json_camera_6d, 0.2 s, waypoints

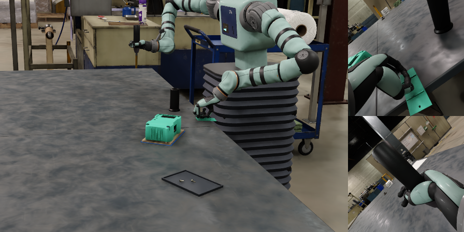R -204 -341 2423, -49 20 -85, -87 -13 47, 0, tips 12 49 97, 19 38 102, 3 26 98. L 112 13 2030, -12 88 45, 97 0 25, 0, tips 15 -34 90, 17 -44 91, 5 -38 53. Base. Camera 566, 3 -96 -27
{"right": {"position": [-0.204, -0.341, 2.423], "rotation": [0.014, -0.973, -0.232, -0.873, -0.125, 0.472], "gripper": 0.000, "thumb": [0.012, 0.049, 0.097], "index": [0.019, 0.038, 0.102], "middle": [0.003, 0.026, 0.098]}, "left": {"position": [0.112, 0.013, 2.030], "rotation": [-0.226, -0.469, 0.854, 0.967, -0.004, 0.254], "gripper": 0.000, "thumb": [0.015, -0.034, 0.090], "index": [0.017, -0.044, 0.091], "middle": [0.005, -0.038, 0.053]}, "base": [0.000, 0.000, 0.000]}

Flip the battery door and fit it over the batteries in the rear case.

{"right": {"position": [-0.204, -0.342, 2.423], "rotation": [0.012, -0.972, -0.234, -0.872, -0.125, 0.472], "gripper": 0.000, "thumb": [0.013, 0.062, 0.089], "index": [0.015, 0.025, 0.096], "middle": [0.002, 0.024, 0.096]}, "left": {"position": [0.112, 0.013, 2.030], "rotation": [-0.226, -0.469, 0.854, 0.967, -0.005, 0.254], "gripper": 0.000, "thumb": [0.015, -0.033, 0.090], "index": [0.016, -0.045, 0.091], "middle": [0.005, -0.038, 0.053]}, "base": [0.000, -0.001, 0.000]}
